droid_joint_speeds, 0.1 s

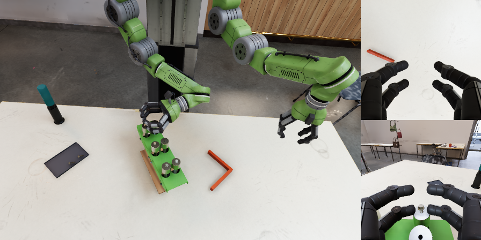R joints -54 0 24 59 45 147 -48, 439 -83 961, 49 -85 -19, -87 -50 0, 17, tips 18 -17 131, 18 17 131, -18 17 131, -18 -17 131. L joints 30 7 59 48 62 -150 -79, 499 442 1019, 0 0 -100, 35 94 0, 42, tips 18 29 147, 18 -29 147, -18 -29 146, -18 29 147. Torso joints 800. Base. Camera 970 25 1591, -66 4 -75, -2 100 7

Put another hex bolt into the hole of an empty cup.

[-0.04, -0.04, 0.09, 0.02, -0.12, 0.12, -0.16, 0.86, 0.000, 0.000, 0.000, 0.000, 0.000, 0.000, 0.000, 0.000, 0.000, 0.000, 0.000, 0.000, 0.00, 0.00, 0.00, 0.00, 0.00, 0.00, 0.00, 0.67, 0.000, 0.000, 0.000, 0.000, 0.000, 0.000, 0.000, 0.000, 0.000, 0.000, 0.000, 0.000, 0.000, 0.000, 0.000, 0.00]
